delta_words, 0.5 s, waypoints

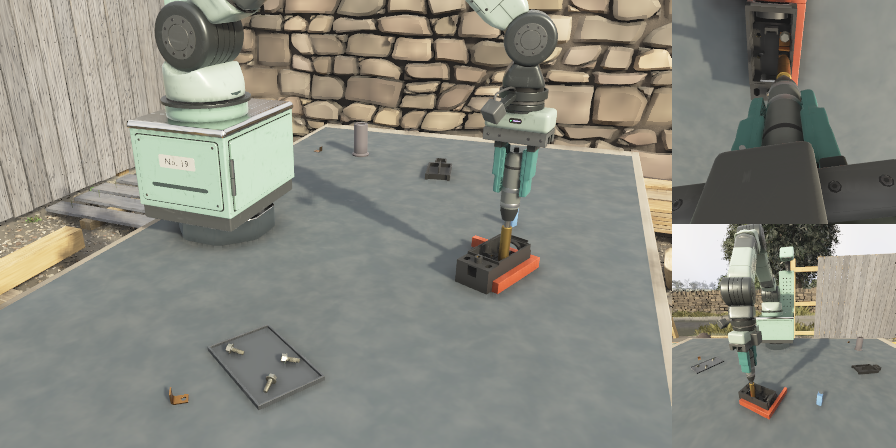R 275 309 861, 0 100 0, 84 0 -54, 30. Camera 476, 0 40 92, 100 1 0

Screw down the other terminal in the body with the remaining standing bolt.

R right 2 down 6 near 3 tipright 1 close 10
